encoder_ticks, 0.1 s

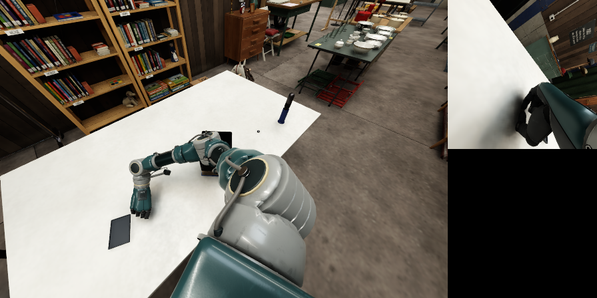R joints 45 34 -69 65 110 -71 -132, 491 -84 -3, 19 34 -92, -73 68 10, 0, tips 17 36 105, 19 56 107, 6 43 73, -10 40 65, -21 39 58. Torso joints 760. Base. Head -64 52. Camera 86 -71 714, 27 -55 -79, -90 -44 0
2561,2436,1258,2782,3299,1243,540,0,17,36,105,19,56,107,6,43,73,-10,40,65,-21,39,58,760,0,0,2048,1322,2641

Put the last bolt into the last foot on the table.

2561,2435,1257,2780,3299,1242,539,0,18,38,104,19,53,106,7,43,69,-10,40,61,-21,39,56,760,0,0,2048,1322,2641
